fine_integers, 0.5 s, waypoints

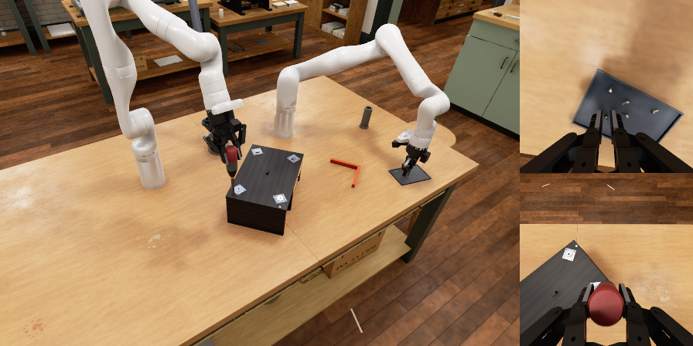R 421 -158 318, 40 1 -91, 1 -100 -1, 36. L 588 580 37, 0 0 -100, -21 98 0, 11. Camera 1112 -519 932, -62 42 -66, 54 84 2
42113,-15766,31764,-30651,-89,-6470,3584,58826,57967,3726,3250,-31239,49,1130

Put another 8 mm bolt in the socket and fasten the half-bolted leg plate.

42133,-15850,31319,-30637,-57,-6376,2588,60540,58308,5523,3253,-31243,51,1130
